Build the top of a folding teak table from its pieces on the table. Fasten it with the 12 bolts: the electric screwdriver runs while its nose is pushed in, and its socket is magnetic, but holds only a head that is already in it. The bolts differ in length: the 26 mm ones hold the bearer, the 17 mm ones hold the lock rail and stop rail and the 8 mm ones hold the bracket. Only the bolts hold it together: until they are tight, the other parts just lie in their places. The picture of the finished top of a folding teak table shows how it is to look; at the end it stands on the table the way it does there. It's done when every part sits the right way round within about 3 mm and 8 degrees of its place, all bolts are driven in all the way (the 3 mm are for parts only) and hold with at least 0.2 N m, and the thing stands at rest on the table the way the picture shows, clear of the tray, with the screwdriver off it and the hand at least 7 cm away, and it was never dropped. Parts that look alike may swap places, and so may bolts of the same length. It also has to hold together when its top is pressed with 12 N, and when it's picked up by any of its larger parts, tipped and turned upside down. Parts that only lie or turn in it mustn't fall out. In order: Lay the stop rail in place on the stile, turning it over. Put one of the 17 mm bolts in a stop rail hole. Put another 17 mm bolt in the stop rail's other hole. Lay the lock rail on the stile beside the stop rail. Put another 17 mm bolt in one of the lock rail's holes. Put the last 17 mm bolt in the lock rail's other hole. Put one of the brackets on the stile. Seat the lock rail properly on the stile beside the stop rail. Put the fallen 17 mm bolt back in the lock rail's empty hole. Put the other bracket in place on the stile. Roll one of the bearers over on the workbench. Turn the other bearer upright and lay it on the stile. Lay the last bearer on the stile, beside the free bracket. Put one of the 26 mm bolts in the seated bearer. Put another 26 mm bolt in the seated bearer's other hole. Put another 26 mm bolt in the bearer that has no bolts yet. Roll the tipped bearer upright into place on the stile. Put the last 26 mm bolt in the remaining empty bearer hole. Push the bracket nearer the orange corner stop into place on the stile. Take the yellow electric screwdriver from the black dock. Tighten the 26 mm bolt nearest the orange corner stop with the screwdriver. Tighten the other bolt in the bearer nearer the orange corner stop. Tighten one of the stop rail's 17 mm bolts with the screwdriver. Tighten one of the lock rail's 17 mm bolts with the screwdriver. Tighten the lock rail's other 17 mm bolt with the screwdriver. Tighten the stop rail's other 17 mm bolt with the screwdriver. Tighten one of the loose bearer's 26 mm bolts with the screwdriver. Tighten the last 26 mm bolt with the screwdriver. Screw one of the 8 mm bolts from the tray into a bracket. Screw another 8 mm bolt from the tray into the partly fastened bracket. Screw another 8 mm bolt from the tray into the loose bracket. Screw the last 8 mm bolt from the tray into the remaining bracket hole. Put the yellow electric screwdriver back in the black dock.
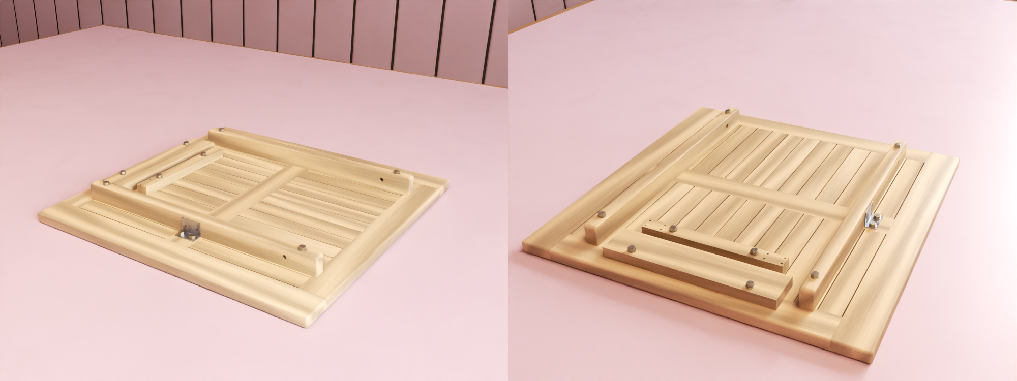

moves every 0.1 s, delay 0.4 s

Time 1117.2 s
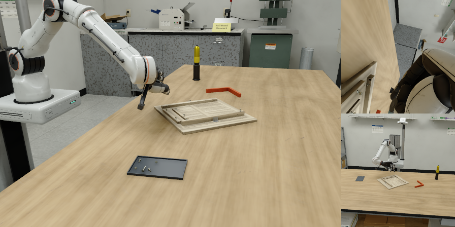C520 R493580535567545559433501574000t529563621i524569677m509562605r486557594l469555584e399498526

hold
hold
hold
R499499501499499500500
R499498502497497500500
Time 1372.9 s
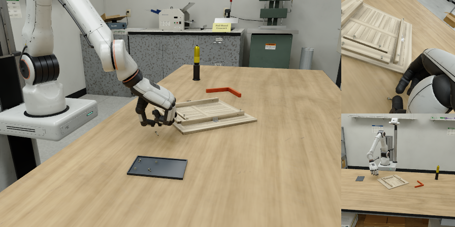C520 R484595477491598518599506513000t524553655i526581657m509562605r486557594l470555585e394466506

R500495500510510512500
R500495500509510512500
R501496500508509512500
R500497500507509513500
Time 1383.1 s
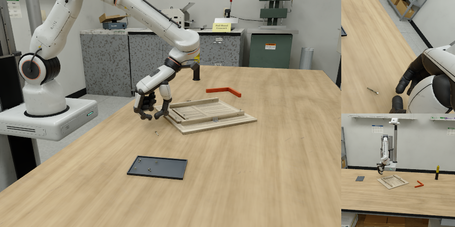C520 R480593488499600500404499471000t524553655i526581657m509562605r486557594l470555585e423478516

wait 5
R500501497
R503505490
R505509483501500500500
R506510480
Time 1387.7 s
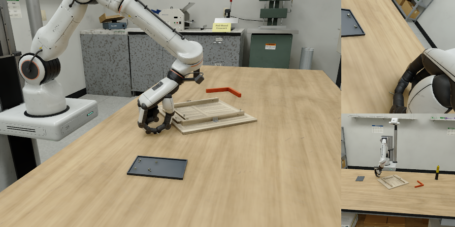C520 R484602479500600500405500468000t525559654i527575656m509563593r486558584l470558576e428483512

hold
hold
hold
hold
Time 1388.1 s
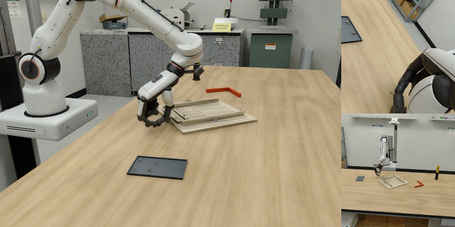C520 R483596479500600500405500468000t524559654i527576656m509563593r486560583l470558575e425481513

hold
hold
Rr500500501
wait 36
R500499501
R502498505501502499500
R504496511503504498500
R507494519506505496500
R511492526508507495500
R515491533510510494500
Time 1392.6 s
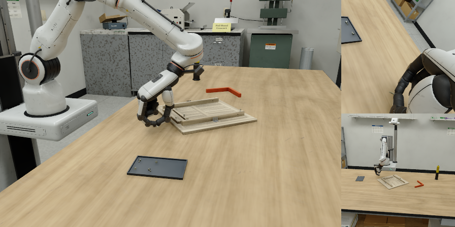C520 R484596479500600500405500468000t524559654i527576656m509563594r486560584l470558575e425481513

R518491537511511493500
R519490538512511493500
R518491538512511493500
R519491537512512493500
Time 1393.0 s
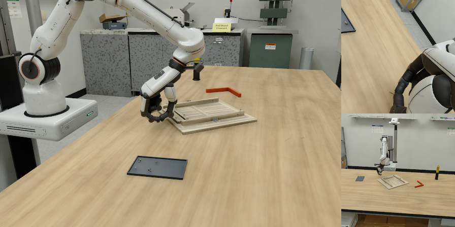C520 R487594487505600507403507476000t524559654i527576656m509563594r486560584l470558575e425480513

R520491536512512493500
R521492535512512494500
R522494534512513494500
R522494532512513494500
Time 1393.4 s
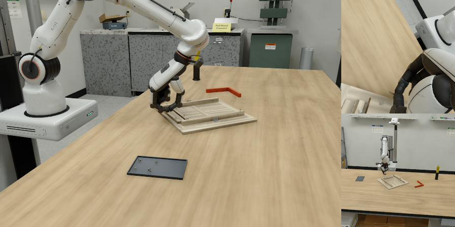C520 R497590504517596520402518495000t524559654i527576656m509563594r486560584l470558575e424480514

R523493532512513494500
R524494531512513494500
R524495530512513495500
R524495528513513495500
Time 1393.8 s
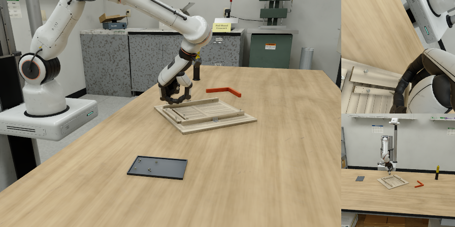C520 R507587521530590531405525517000t524559654i527576656m509563594r486560584l470558575e425480515

R524496527513513495500
R525497525512513496500
R525497523512513497500
R525497521512513497500
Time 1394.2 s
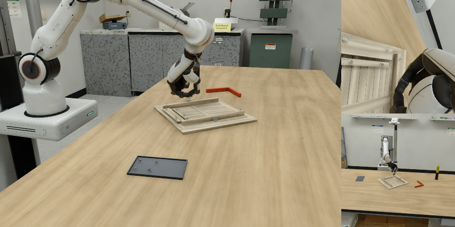C520 R519585535542583537412527540000t524559654i527576656m509563594r486560584l470558575e427482516

R525497520512513497500
R525498519512514497500
R524499517512514497500
R521500514510511498500
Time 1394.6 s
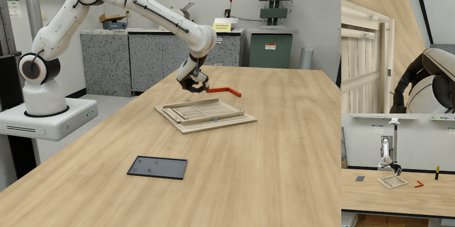C520 R531583547553574541423521560000t524559654i527576656m509563594r486560584l470558575e430484516

R517499511508509498500
R512500507506507498500
R506500504504505498500
R502499501
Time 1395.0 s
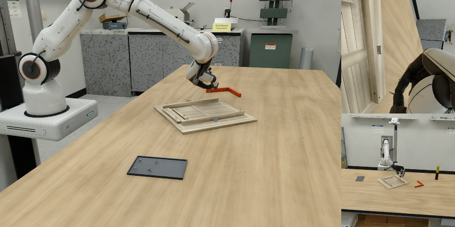C520 R543583555563566541438511577000t524559654i527576656m509563594r486560584l470558575e433487516

R499498500501500499500
hold
hold
R499499499
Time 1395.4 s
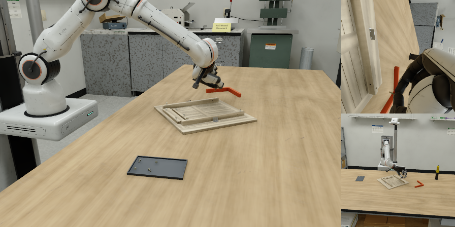C520 R550583559568562540446505584000t524559654i527576656m509563594r486560584l470558575e435489517

hold
hold
hold
hold
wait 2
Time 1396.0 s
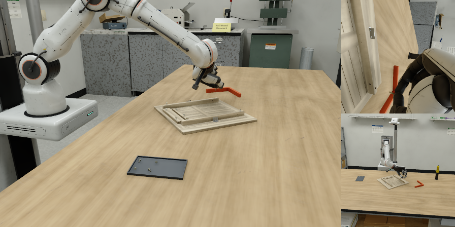C520 R550583559568561540447504584000t524559654i527576656m509563594r486560584l470558575e435489517

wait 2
R499502499
R498508498
R498513498
R498514497
R498512497
hold
R499500500
hold
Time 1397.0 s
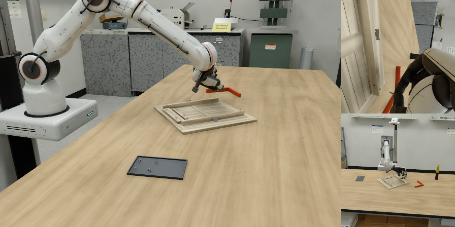C520 R549586559568561540447504584000t524559654i527576656m509563594r486560584l470558575e436490516

hold
hold
hold
hold
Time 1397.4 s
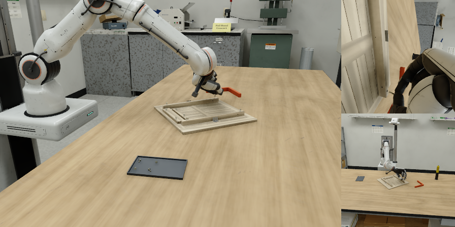C520 R549589558568561540447504584000t524559654i527576656m509563594r486560584l470558575e437491516

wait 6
R499501499
R499503499
R499502500
R499500501
R499500501
R499500501
R500500501
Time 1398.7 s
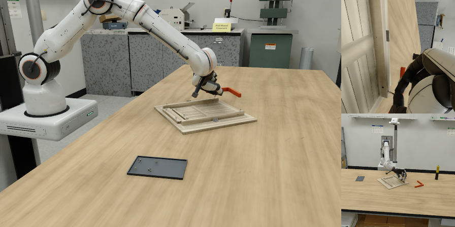C520 R549590558568561540446504584000t524559654i527576656m509563594r486560584l470558575e438492516

hold
hold
R499499500
hold
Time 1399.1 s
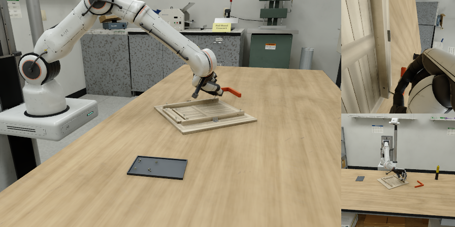C520 R549591559568561540447504584000t524559654i527576656m509563594r486560584l470558575e438492516

R499500500
hold
hold
hold
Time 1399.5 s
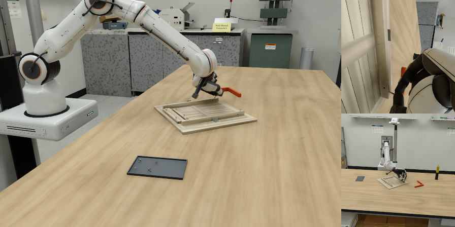C520 R550591559568561540447504584000t524559654i527576656m509563594r486560584l470558575e438492516

hold
R499499499
hold
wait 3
R498499499501500499500
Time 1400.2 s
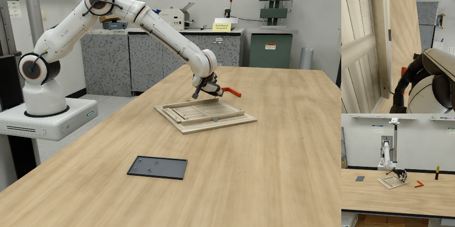C520 R550592559568561540447504584000t524559654i527576656m509563594r486560584l470558575e438492516

R497500498502500498500
R497500498504500496500
R497500498506500493500
R497500497507500492500
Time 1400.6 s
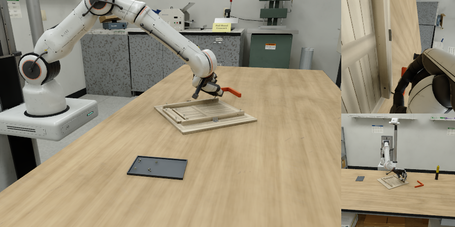C520 R550592559568561540447504584000t524559654i527575655m509563594r486560584l470558575e438493516

R497500497507500493500
R497500498506500495500
R498501499503500497500
hold
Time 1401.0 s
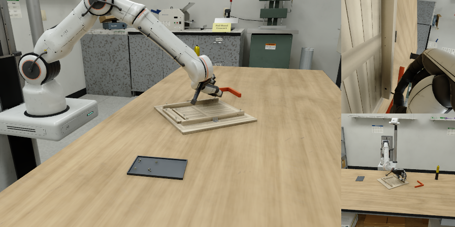C520 R549592559573553544447503585000t524559654i527575655m510563594r486560584l470558575e438493515

hold
hold
hold
hold
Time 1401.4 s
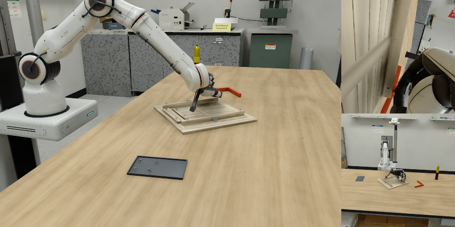C520 R549592558576545547447501585000t524559654i527575656m510563594r486560584l470558575e439494513

hold
hold
hold
hold
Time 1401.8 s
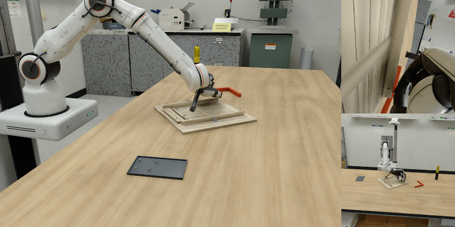C520 R549592558576545547447501585000t524559653i527575656m510563594r486560584l470558575e439494513

hold
hold
Rt501500500i499500500m500500503r500499502l500499502
Rt500497501i499502501m499499508r499500504l500500504
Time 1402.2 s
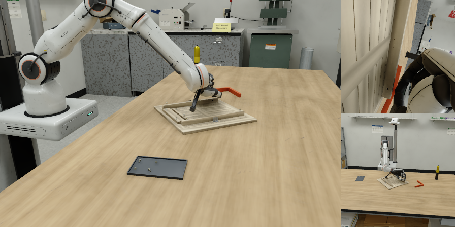C520 R549592558576545547447501585000t524559653i527575656m509563594r486560584l470558575e439494513

Rt500495501i499504501m499499506r500498508l500499505
Rm500500503r500499507l500499507
Rm500500503r500498506l500498506
Rt500497500i500502500m500500503
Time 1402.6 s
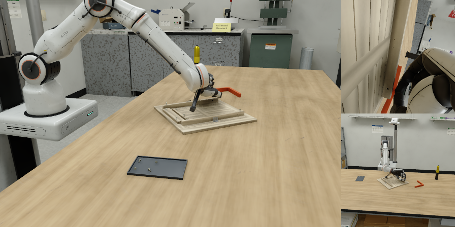C520 R549592558576545547447501585000t524559653i527575656m509563594r486559584l470558576e439494513

Ri500502500m500500503
Rm500500503
hold
hold
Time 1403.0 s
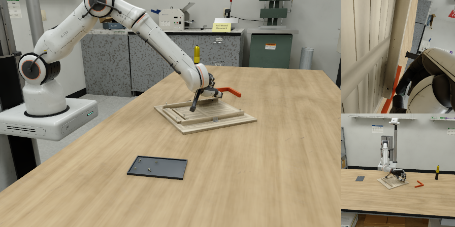C520 R549592558576545547447501585000t524554654i526579657m509562601r486557593l470556584e439494513

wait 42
R498496499
R497491498
R497486497
R498482498
R498480499
